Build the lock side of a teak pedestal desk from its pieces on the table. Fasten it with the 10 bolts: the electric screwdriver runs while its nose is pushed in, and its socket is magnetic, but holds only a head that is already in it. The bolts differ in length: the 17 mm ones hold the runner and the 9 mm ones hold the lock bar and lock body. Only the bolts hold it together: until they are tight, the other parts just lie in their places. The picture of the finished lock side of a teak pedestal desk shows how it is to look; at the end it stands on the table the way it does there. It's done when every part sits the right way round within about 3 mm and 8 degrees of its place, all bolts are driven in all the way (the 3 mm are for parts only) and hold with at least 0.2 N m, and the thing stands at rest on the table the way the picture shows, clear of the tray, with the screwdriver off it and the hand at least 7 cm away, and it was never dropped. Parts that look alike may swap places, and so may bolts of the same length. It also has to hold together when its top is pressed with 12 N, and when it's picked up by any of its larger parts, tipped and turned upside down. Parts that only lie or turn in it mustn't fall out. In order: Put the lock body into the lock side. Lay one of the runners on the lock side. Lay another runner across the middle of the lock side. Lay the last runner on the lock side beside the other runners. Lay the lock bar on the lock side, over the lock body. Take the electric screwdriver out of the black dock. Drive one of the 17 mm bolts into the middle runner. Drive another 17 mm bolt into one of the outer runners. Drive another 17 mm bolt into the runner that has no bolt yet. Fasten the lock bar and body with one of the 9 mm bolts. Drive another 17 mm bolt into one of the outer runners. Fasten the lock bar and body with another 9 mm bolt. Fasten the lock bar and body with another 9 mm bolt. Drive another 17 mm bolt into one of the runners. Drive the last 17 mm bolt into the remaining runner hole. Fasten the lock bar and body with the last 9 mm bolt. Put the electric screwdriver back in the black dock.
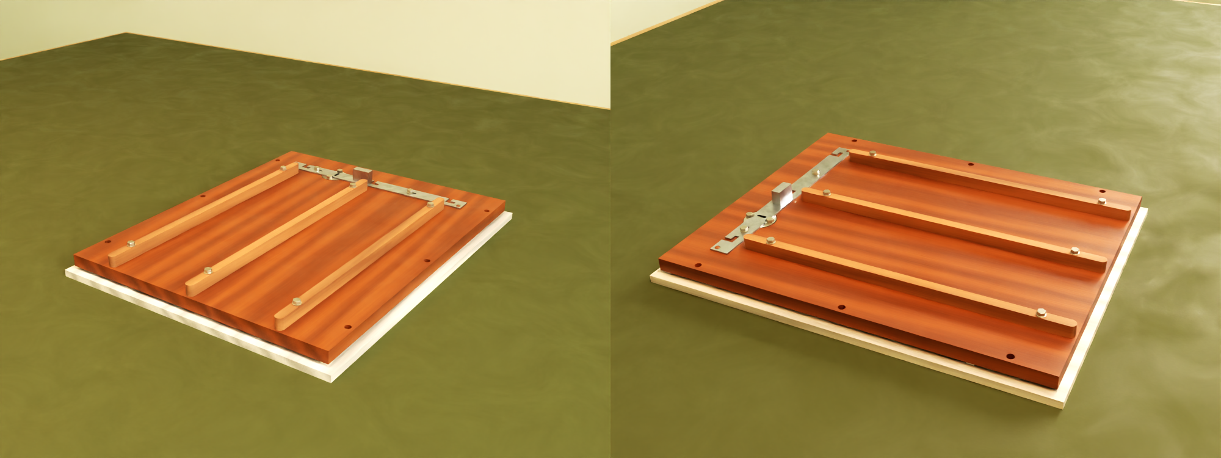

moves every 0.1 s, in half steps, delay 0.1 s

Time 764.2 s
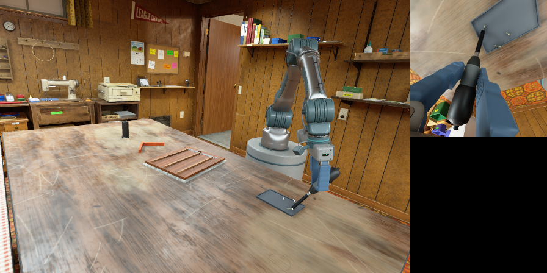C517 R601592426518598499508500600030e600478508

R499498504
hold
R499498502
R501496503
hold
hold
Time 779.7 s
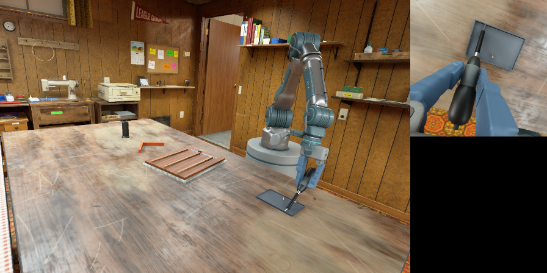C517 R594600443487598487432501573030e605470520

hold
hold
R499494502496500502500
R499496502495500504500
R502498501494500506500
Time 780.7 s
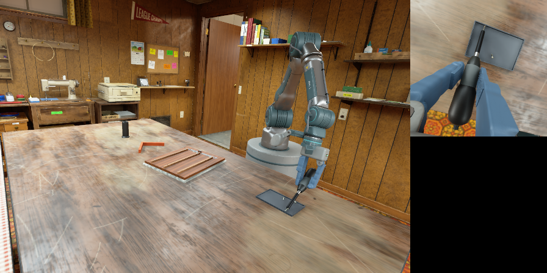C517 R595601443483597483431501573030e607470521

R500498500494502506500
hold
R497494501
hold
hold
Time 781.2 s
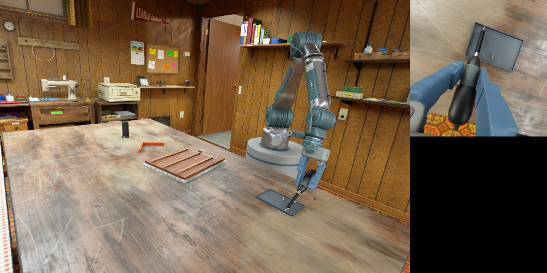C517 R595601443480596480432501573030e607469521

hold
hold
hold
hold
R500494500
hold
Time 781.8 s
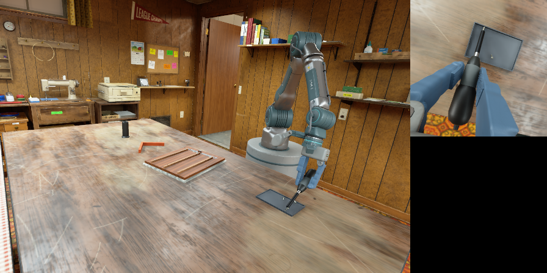C517 R595601443480596480432501573030e607469521

R502494501
R504494505
R504492508
R506492509
R506492509
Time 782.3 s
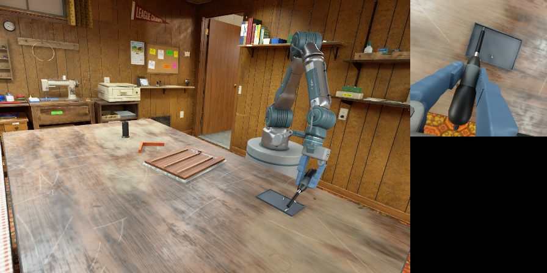C517 R596600444479596480432501573030e608469523

R505492511
R501492513
R499492512
R499494509
hold
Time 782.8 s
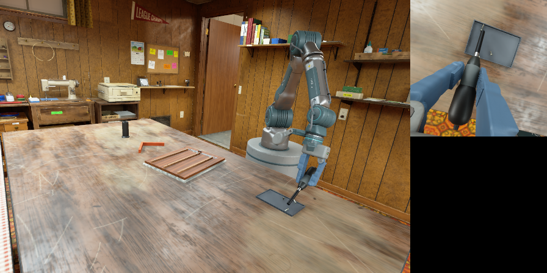C517 R596599446479596480432501573030e608468524

hold
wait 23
R503486502502502501500
R504472501505506503500
R506464499511514505500
R507466497519522508500
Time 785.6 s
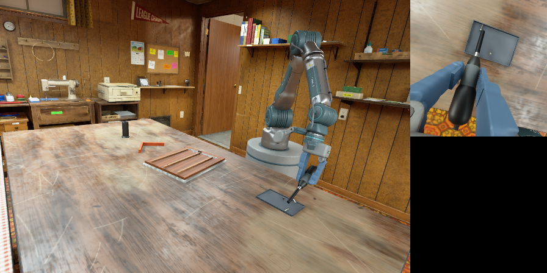C517 R597595446476596485436496576030e609468525

R508474496528526509500
R509484494529528510500
R506494492530528508500
R507500490528528509500
R506504487524524507500
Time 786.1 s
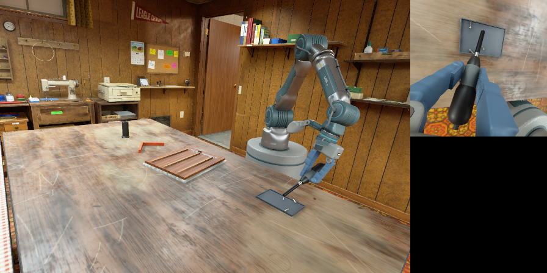C517 R598592444469594513455473585030e612476510

R507510486520520506500
R504514486517514504500
R505516489514512504500
R503514495508508503500
R501510498
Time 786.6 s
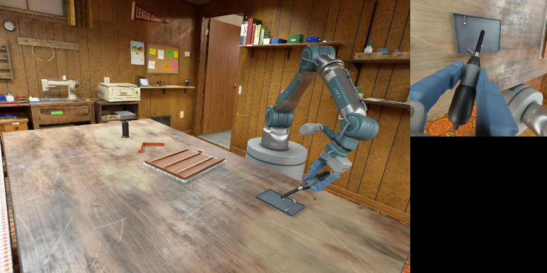C517 R600596440468589533470457585030e613487498

R499504502
R501500503
hold
hold
hold
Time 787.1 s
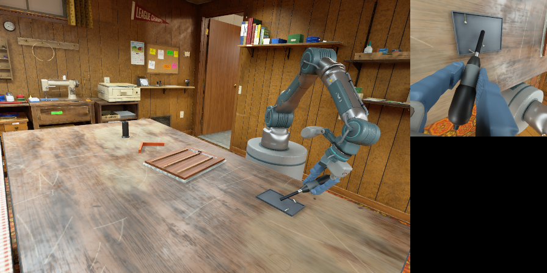C517 R600598440468589534470457585030e613487497

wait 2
R501498503
hold
R501500503
hold
R502500501
R502500501
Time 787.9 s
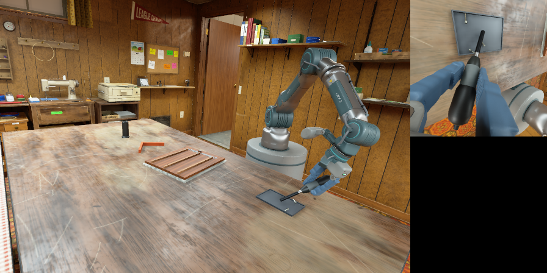C517 R600599440468589534470457585030e613488497

R502500501
R501498503
R501498503
R499498502
R499500502
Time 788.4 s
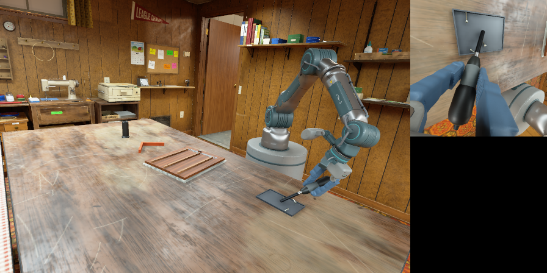C517 R600600440468589534470457585030e614488496

hold
R501496503
hold
hold
hold
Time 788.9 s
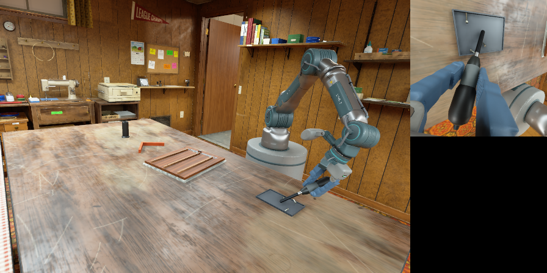C517 R600600440468589533470457585030e614488496

hold
hold
hold
hold
hold
hold
hold
R501498503
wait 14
R503496502493506496500
R505496503483512493500
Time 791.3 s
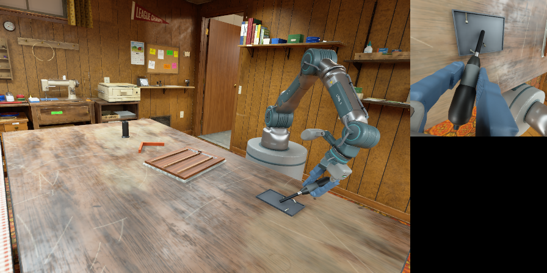C517 R600600440469590532472460587030e614488497

R504498505476516493500
R504500505476514496500
R503500502484510499500
hold
hold
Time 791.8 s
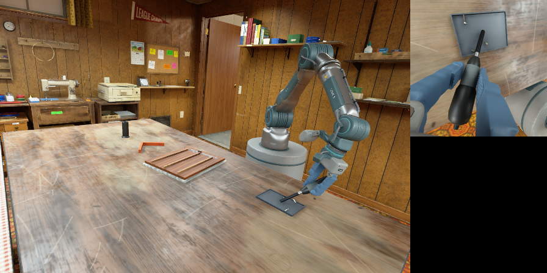C517 R601600440473594521480473594030e612482502

R501496503499500497500
hold
hold
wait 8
R501498503498500499500
R501498503489506498500
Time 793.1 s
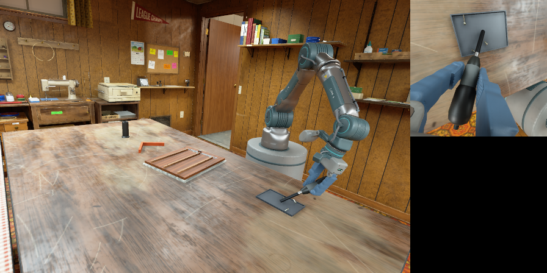C517 R601600440473594521479473594030e612482503

R501498503481510497500
R501498503474514495500
R502498501475514498500
R502498501484510499500
hold
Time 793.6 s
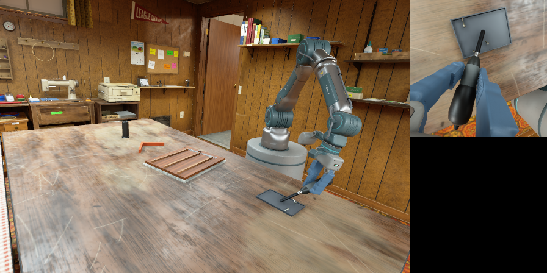C517 R601601440476597507489490599030e611477509

hold
hold
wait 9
R502496501496502499500
R502498501487506501500
R504500501478512500500
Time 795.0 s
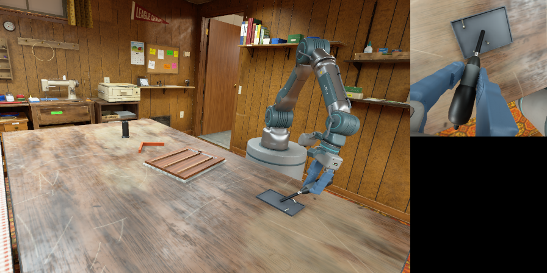C517 R601601440476597503491495599030e611476510

R503500502475514498500
R503500499478512497500
hold
R502498501497502498500
hold
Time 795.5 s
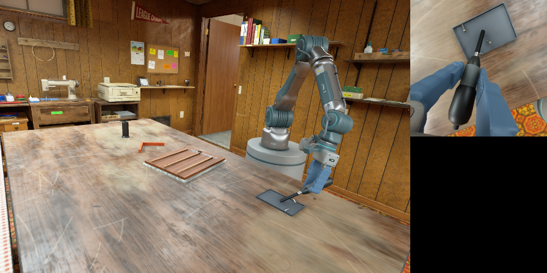C517 R601602439476597491499509600030e611474514

hold
hold
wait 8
R501498503497502498500
R502498501485508497500
R503498502476514496500
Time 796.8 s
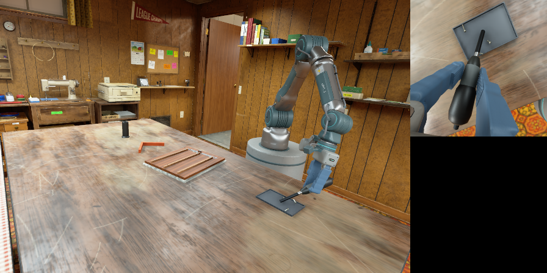C517 R601602439476596488501513599030e611473515

R503496502474516495500
R502496501479512496500
hold
R501496503496502499500
R502496501
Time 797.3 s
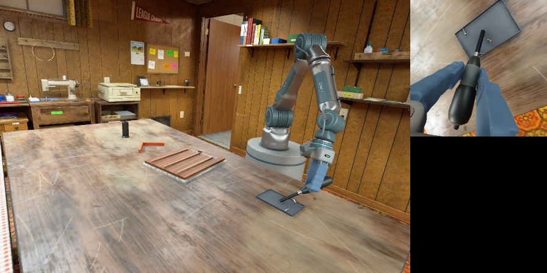C517 R602602439476594476510527596030e611471519

hold
hold
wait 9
R501496503496502499500
R500498500487508498500
R501498498478512500500
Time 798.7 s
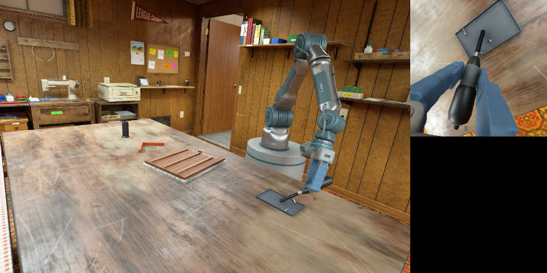C517 R602602439476594474511529595030e612471519

R503498499475514498500
R504496501478512497500
hold
hold
hold
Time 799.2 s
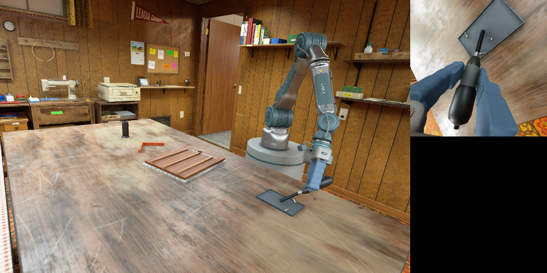C517 R602602438474589462520543588030e612470521

hold
hold
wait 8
R499496502503498502500
R498496503515490503500
R499496504525486502500
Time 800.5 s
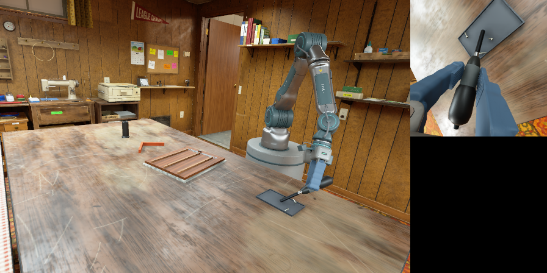C517 R602603438474590466517539590030e612470520

R498496506528484502500
R498496506528482502500
R498496506528482502500
R498496506531482501500
R498496506531484501500
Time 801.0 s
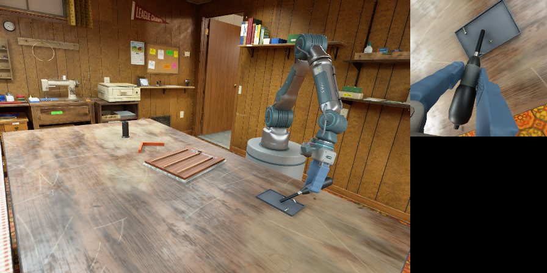C517 R602602439476596484504517598030e612473515

R499496504524486499500
hold
hold
hold
hold
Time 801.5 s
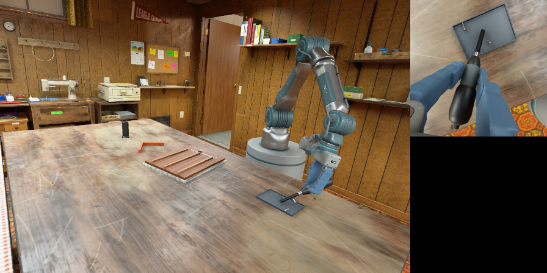C517 R601602439476597495496504600030e612475512

hold
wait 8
R499496504505498496500
R498494506512494496500
R498494506519492496500
R499496504521490497500
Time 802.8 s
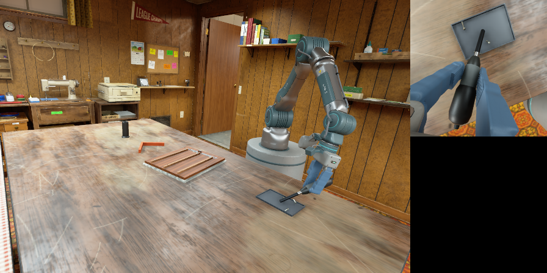C517 R601601440476597502493496600030e611476510

R501496503516492498500
R501498503
hold
hold
hold
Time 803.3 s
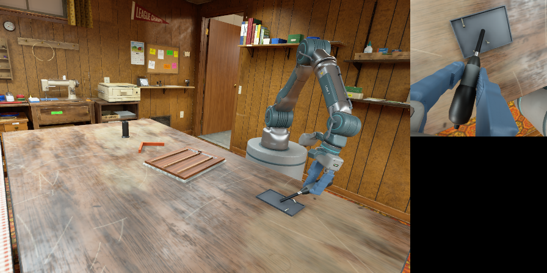C517 R601601440476597508489489599030e611478508

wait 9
R498496503507496497500
R498494503514492497500
R498494503518488498500
R501496503518488498500
R501498503514492497500
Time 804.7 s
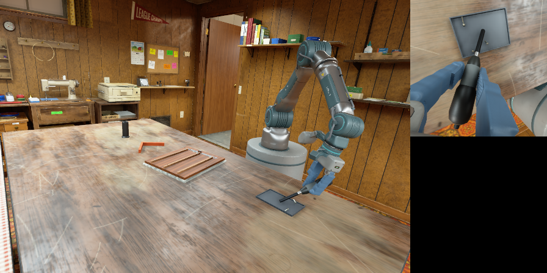C517 R601601440475595517482478596030e611481504

hold
hold
hold
hold
R501498503
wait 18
R499492504499498497500
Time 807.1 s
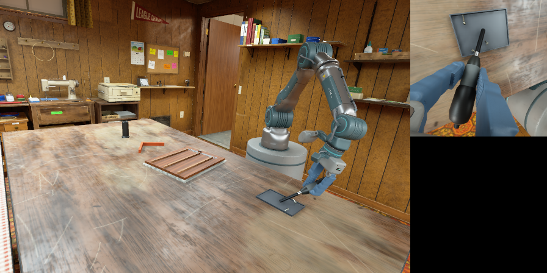C517 R601601440475595519481476595030e611482503

R497480508496494495500
R496468514494484494500
R496462517493472493500
R497468515491464492500
R498478511491460492500
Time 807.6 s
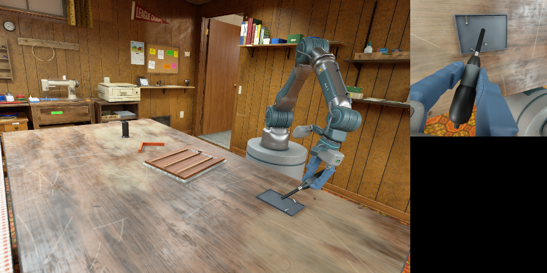C517 R600595443479597509459483590030e610475512

R497488508493462493500
R497496505493466496500
R494500501495472497500
R496504499497476498500
R497508501498482499500
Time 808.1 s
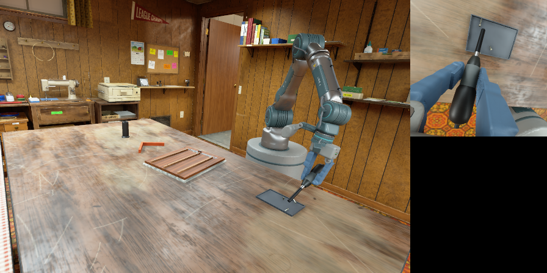C517 R599595443481598500436488576030e609472517

R498510503498488499500
R498508503
hold
hold
hold
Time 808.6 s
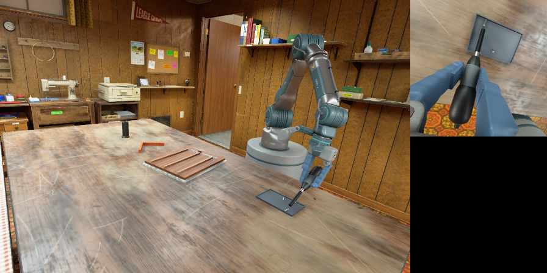C517 R598597443481598498433489574030e608472517

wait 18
R499496502
R496496499
R493498496
R493500496
R495502497
R498500499
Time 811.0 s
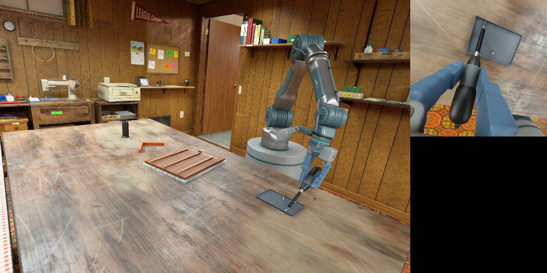C517 R597598442482598499434489574030e608473515

R499500502
hold
R499500502
hold
R499500502
